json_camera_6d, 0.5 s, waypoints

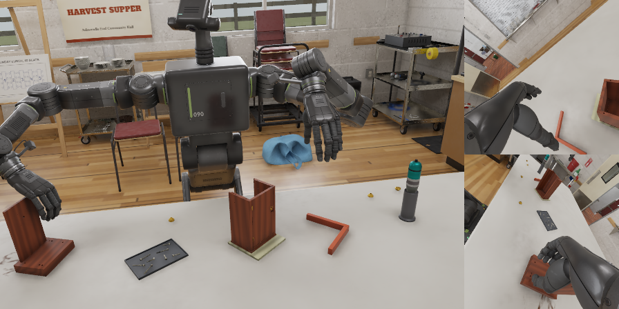R -534 166 1055, 6 92 39, 96 6 -27, 34, tips 15 23 124, 21 71 126, 4 71 125, -13 72 121, -27 74 109. L 213 -17 943, 5 92 39, -14 -38 91, 96, tips 15 12 123, 21 -106 124, 4 -106 125, -13 -107 122, -28 -104 102. Base. Camera 654, -5 -92 -40
{"right": {"position": [-0.534, 0.166, 1.055], "rotation": [0.274, -0.394, 0.877, 0.960, 0.059, -0.274], "gripper": 0.034, "thumb": [0.015, 0.023, 0.124], "index": [0.021, 0.071, 0.126], "middle": [0.004, 0.071, 0.125], "ring": [-0.013, 0.072, 0.121], "little": [-0.027, 0.074, 0.109]}, "left": {"position": [0.213, -0.017, 0.943], "rotation": [-0.989, 0.102, -0.104, -0.136, -0.385, 0.913], "gripper": 0.096, "thumb": [0.015, 0.012, 0.123], "index": [0.021, -0.106, 0.124], "middle": [0.004, -0.106, 0.125], "ring": [-0.013, -0.107, 0.122], "little": [-0.028, -0.104, 0.102]}, "base": [0.000, 0.000, 0.000]}

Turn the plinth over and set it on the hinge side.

{"right": {"position": [-0.551, 0.165, 1.038], "rotation": [0.221, -0.395, 0.892, 0.974, 0.045, -0.222], "gripper": 0.034, "thumb": [0.015, 0.023, 0.125], "index": [0.021, 0.071, 0.126], "middle": [0.004, 0.071, 0.125], "ring": [-0.013, 0.072, 0.122], "little": [-0.027, 0.074, 0.109]}, "left": {"position": [0.213, -0.017, 0.943], "rotation": [-0.989, 0.100, -0.106, -0.136, -0.385, 0.913], "gripper": 0.096, "thumb": [0.015, 0.012, 0.123], "index": [0.021, -0.106, 0.124], "middle": [0.004, -0.106, 0.125], "ring": [-0.013, -0.107, 0.122], "little": [-0.028, -0.104, 0.102]}, "base": [0.000, 0.000, 0.000]}
